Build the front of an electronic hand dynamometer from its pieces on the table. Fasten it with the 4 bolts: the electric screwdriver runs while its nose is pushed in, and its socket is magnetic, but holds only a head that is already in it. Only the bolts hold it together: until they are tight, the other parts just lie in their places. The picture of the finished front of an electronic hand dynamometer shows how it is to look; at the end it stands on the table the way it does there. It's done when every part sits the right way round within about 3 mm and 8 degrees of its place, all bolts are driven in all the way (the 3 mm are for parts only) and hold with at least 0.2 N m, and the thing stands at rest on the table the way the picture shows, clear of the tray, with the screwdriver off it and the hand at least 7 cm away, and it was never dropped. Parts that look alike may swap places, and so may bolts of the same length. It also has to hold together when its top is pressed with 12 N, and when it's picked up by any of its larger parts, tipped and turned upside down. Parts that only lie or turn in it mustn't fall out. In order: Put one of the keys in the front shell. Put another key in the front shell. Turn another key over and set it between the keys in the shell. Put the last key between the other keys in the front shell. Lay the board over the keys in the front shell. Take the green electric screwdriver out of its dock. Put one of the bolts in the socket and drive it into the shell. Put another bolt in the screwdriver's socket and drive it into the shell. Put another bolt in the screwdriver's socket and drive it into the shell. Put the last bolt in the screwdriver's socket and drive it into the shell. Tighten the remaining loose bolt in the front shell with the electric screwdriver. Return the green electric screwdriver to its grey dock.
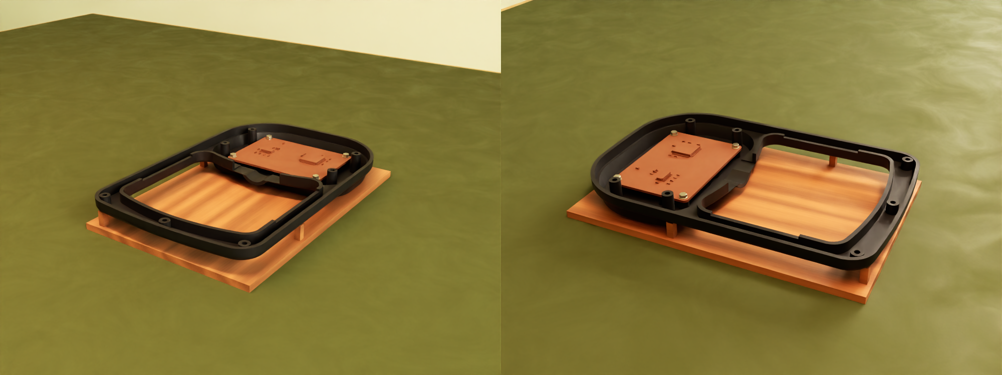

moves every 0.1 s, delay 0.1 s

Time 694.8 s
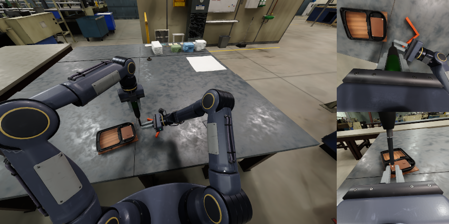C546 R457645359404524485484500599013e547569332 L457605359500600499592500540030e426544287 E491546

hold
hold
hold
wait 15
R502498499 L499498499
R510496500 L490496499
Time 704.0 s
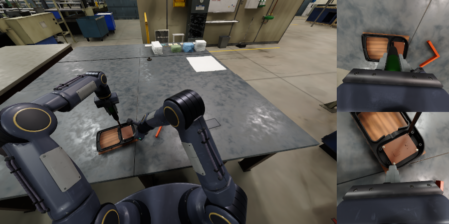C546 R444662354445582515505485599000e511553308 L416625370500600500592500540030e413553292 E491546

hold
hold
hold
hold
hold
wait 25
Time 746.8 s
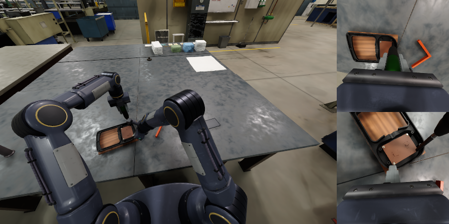C546 R444662354445582515505485599000e511553308 L430628376501600500592499540030e418556299 E491546

L501505499
L501505500
hold
L500505500
hold
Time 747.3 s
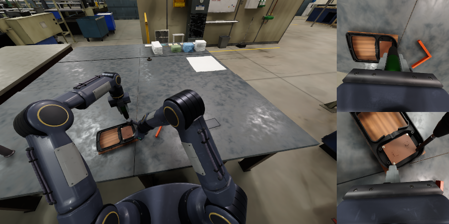C546 R444662354445582515505485599000e511554308 L430629376501600500592499540030e418557300 E491546

hold
hold
hold
hold
hold
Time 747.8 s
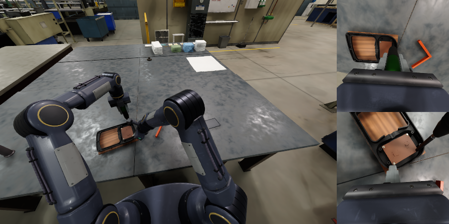C546 R444662354445582515505485599000e511554308 L430629376501600500592499540030e418557300 E491546

hold
hold
hold
hold
L500504499
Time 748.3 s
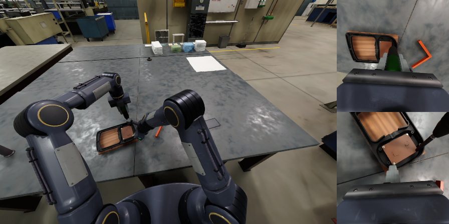C546 R444662354445582515505485599000e511554308 L430629376501600500592499540030e418557300 E491546

hold
L500505499
hold
hold
hold
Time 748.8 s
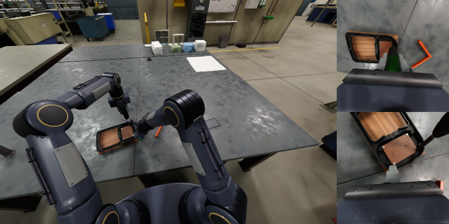C546 R444662354445582515505485599000e511554308 L430629376501600500591499541030e418557300 E491546

hold
hold
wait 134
L500504499
L500496499
L500485498
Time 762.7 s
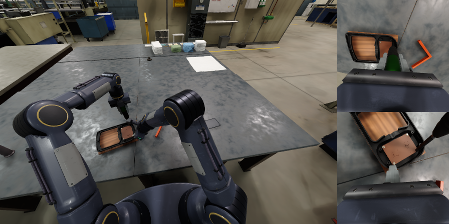C546 R444662354445582515505485599000e511554308 L430629376501600500592499540030e418557300 E491546

L499472493
R501502499 L499460487
R503493498 L499462475
R507481497 L497469463
R514467496502497497500 L495476455
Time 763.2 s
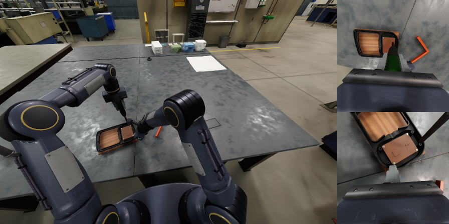C546 R445661353446583515505485599000e511553306 L430615370501600500592499540030e419551292 E491546

R523461496503493493514 L495482453
R534464497504490490509 L495487454
R544469498504488489516 L495489455
R549476498503487489500 L496491463
R552481500503487488510 L496493472
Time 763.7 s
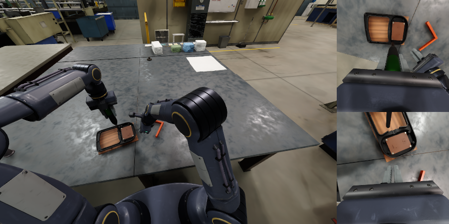C546 R459643352455588514489479597014e518541292 L427606346501600501592499540030e416539268 E491546

R554484502502486488500 L497496483
R555486502502486488524
R556489503501486489500 L501499498
R555491502501486489508
R556492503501486489500 L501498499
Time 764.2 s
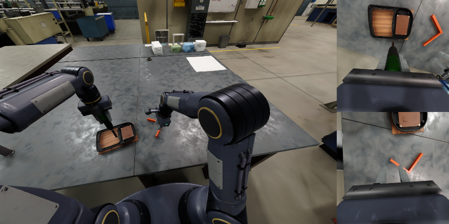C546 R487634353471595508461480590032e530536288 L425605338501600500592499540030e416538260 E491546

R557492503500485489500
R557493503499485489500
R556495502499485489500e511499501
R556496502498486489500
R554496502498487490500
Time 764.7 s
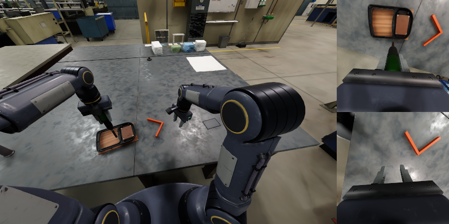C546 R517631355489599504435490576040e540534287 L425605338501600500592499540030e416537260 E491546

R547496502499490493500
R536497501499494496500
R522499500
hold
hold
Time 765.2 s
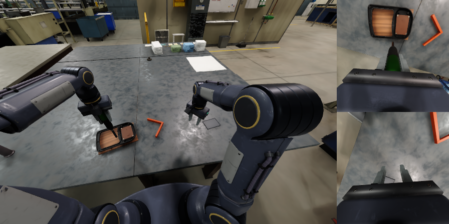C546 R538629357499600500424499565040e546534287 L425605338501600500592499540030e416537260 E491546

R500499499
hold
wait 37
B500502500
B500509500
B500517500
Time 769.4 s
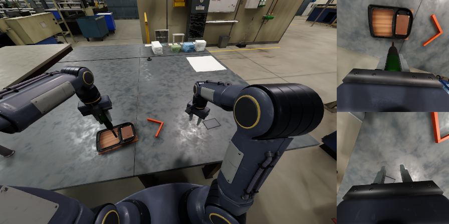C546 R539629357499600500424499565040e546534287 L425605338501600500592499540030e416538260 E491546

B501526499
B501534499
B501542499
B501549499
B501555499
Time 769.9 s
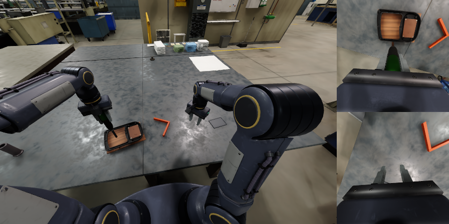C546 R538629357499600500424499565040e545534287 L425605338501600500592499540030e415537260 E491546

B502559499
B502563499
B502567499
B501570499
B501571499
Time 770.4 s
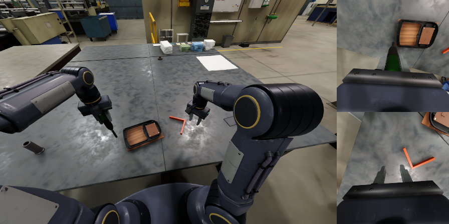C546 R539629357499600500424499565040e546534287 L425605338501600500592499540030e416537260 E491546

B501569499
B502569499
B502566499
B502562499
B501560499
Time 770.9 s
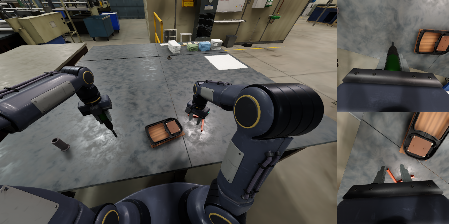C546 R539629357500600500424499565040e547534287 L425605338501600500592499540030e417538260 E491546

B501553499
R503500499 B501549499
B501540499
B501532499
B501524500
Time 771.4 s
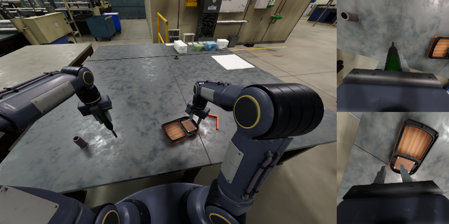C546 R539629357500600500424500565040e547534287 L425605338501600500592499540030e417538260 E491546

B500516500
hold
hold
hold
hold
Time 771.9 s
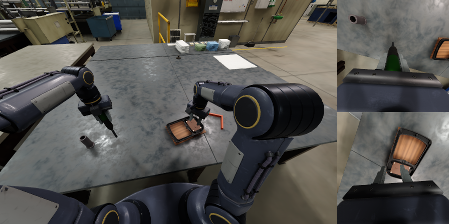C546 R539629357500600500424499565040e546534287 L425605338501600500592499540030e416537260 E491546

hold
hold
hold
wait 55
L500498499
L490495499
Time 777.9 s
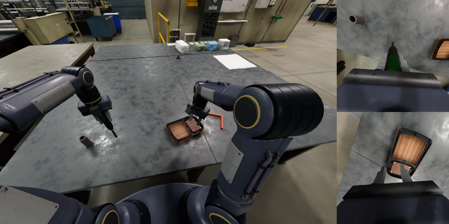C546 R539629357499600500424499565040e546534287 L425605338501600500592499540030e416538260 E491546

L477491499
L464488499
L453485499
L448484499
L447486499
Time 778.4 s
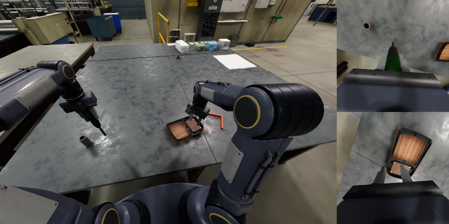C546 R539629357499600500424499565040e546534287 L408599338501600500592499540030e415538259 E491546

L446488501
L448491502
L449499501500500501500
L451509500
L466519499
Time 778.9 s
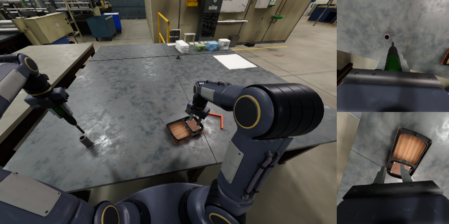C546 R539629357499600500424499565040e546534287 L379596339501600500592499540030e409542265 E491546

L485524499
L497517499
L501506499
hold
hold
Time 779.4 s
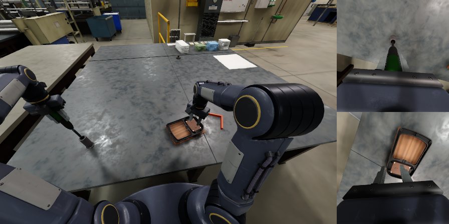C546 R539629357499600500424499565040e546534287 L372605339500600500592499540030e406544268 E491546

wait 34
L501499499
L501506499
L501515499
L501522499
L501524499
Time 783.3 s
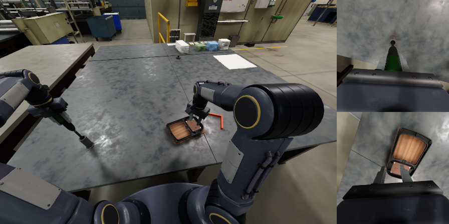C546 R539629357499600500424499565040e546534287 L372610339500600500592499540030e406544268 E491546

L502525499
L502525499
L502524499
L501526499
L501522499
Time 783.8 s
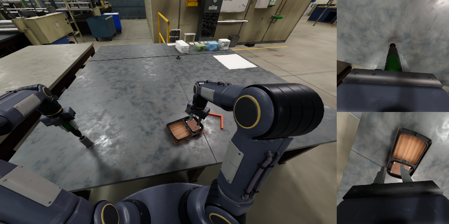C546 R539629357499600500424499565040e546534287 L373625339501600500592499540030e405546269 E491546

L500518498
L501510498
hold
L501499498
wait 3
L501499498499500500526
hold
hold
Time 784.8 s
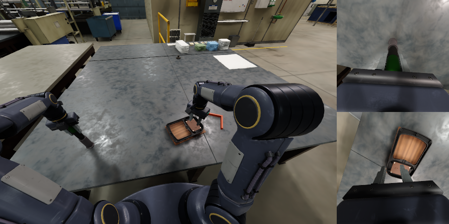C546 R539629357499600500424499565040e546534287 L372632339500600501592499540030e403547270 E491546

hold
hold
hold
hold
hold
hold
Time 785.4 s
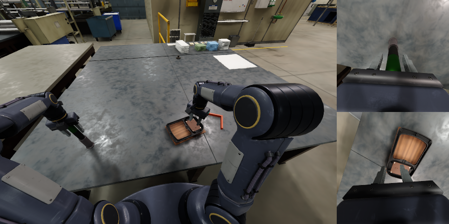C546 R539629357499600500424499565040e546534287 L372632339500600500592500540056e403547271 E491546

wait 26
L501494499
L501484499
L501472499
L501462499
L500455499
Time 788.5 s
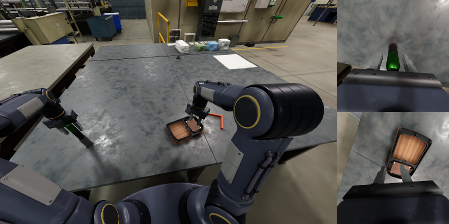C546 R539629357500600500424499565040e546534287 L373626338500600500592500540056e404546269 E491546

L500453500
L500457500
L500467499
L500478498
hold
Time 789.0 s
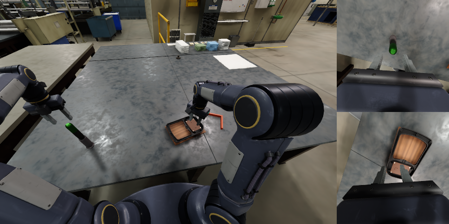C546 R539629357499600500424499565040e546534287 L372603339500600500592500540056e407544268 E491546

L500497499
hold
hold
hold
hold
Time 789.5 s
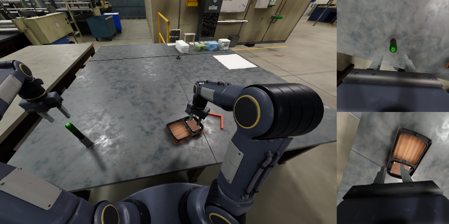C546 R539629357499600500424499565040e546534287 L372601338500600500592500540056e407544268 E491546

hold
hold
hold
hold
hold
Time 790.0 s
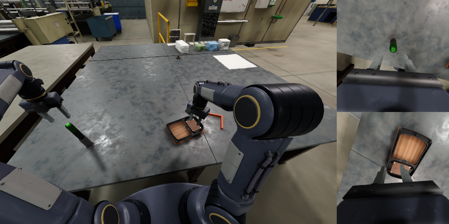C546 R539629357499600500424499565040e546534287 L372601338500600500592500540056e407544268 E491546

done
